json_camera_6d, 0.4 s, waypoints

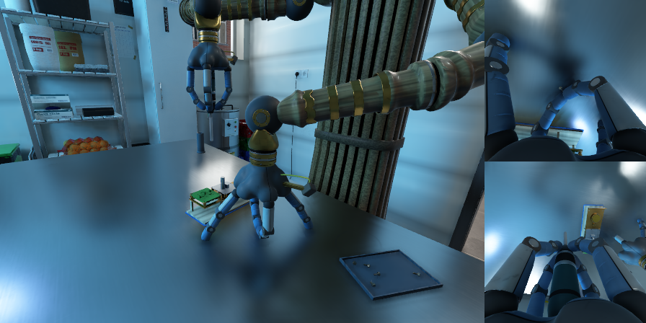R -104 -184 727, -1 95 31, 3 31 -95, 25, tips 0 -21 178, 21 0 178, 0 23 178, -23 -1 178. L 43 173 551, -1 95 31, 19 31 -93, 0, tips 0 8 162, 130 0 170, 0 -8 162, -130 0 170. Base. Camera 345, 1 -95 -32
{"right": {"position": [-0.104, -0.184, 0.727], "rotation": [1.000, 0.002, 0.031, 0.029, 0.312, -0.950], "gripper": 0.025, "thumb": [0.000, -0.021, 0.178], "index": [0.021, 0.000, 0.178], "middle": [0.000, 0.023, 0.178], "ring": [-0.023, -0.001, 0.178]}, "left": {"position": [0.043, 0.173, 0.551], "rotation": [0.982, -0.047, 0.185, 0.191, 0.309, -0.932], "gripper": 0.000, "thumb": [0.000, 0.008, 0.162], "index": [0.130, 0.000, 0.170], "middle": [0.000, -0.008, 0.162], "ring": [-0.130, 0.000, 0.170]}, "base": [0.000, 0.000, 0.000]}

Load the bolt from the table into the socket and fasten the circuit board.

{"right": {"position": [-0.103, -0.185, 0.727], "rotation": [1.000, 0.002, 0.031, 0.029, 0.312, -0.950], "gripper": 0.010, "thumb": [-0.004, 0.006, 0.161], "index": [-0.016, -0.001, 0.151], "middle": [0.000, -0.017, 0.148], "ring": [0.018, -0.001, 0.147]}, "left": {"position": [0.049, 0.171, 0.551], "rotation": [0.982, -0.048, 0.185, 0.191, 0.309, -0.932], "gripper": 0.000, "thumb": [0.000, 0.005, 0.160], "index": [0.120, 0.000, 0.175], "middle": [0.000, -0.003, 0.159], "ring": [-0.120, 0.000, 0.175]}, "base": [0.000, 0.000, 0.000]}
